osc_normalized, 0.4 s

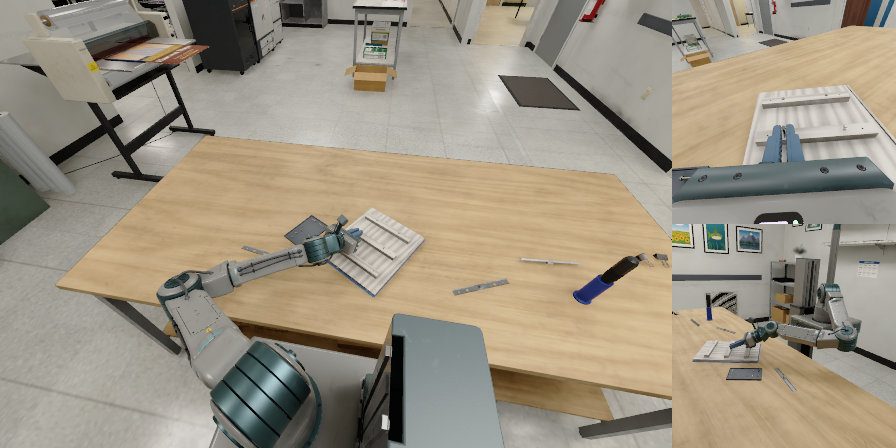R -28 -564 60, -48 -77 -43, -85 53 0, 6. Base. Head -80 47. Camera -63 71 775, 12 -67 -73, -98 -17 0

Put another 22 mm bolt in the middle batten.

[-0.030, -0.049, -0.001, 0.000, 0.000, -0.007, 1.00, 0.000, 0.000, 0.000, 0.000, 0.000]
